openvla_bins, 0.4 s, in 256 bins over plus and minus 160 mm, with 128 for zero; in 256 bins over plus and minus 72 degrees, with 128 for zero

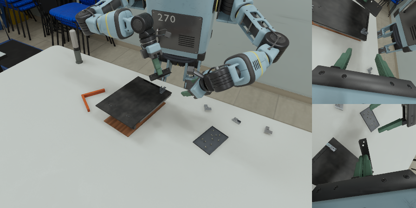R 14 -137 971, 32 88 36, 30 26 -92, 0. L 141 -70 959, -39 6 92, 62 -72 31, 64. Base. Camera 826, 3 -74 -67

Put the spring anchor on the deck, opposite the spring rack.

70 159 139 154 156 161 0 182 147 156 119 127 80 130 128 128 128
